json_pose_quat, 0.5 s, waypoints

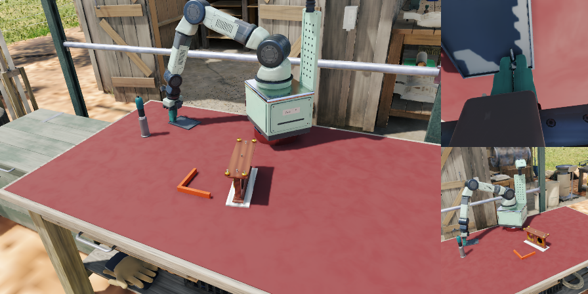R 416 -343 23, 11 -16 -98, 81 58 0, 6. Camera 602 1270 760, -22 -84 -50, -95 29 -7
{"arm": {"position": [0.416, -0.343, 0.023], "rotation": [0.084, 0.456, 0.885, -0.045], "gripper": 0.006}}

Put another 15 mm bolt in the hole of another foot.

{"arm": {"position": [0.441, -0.194, 0.069], "rotation": [0.068, 0.690, 0.717, -0.069], "gripper": 0.000}}
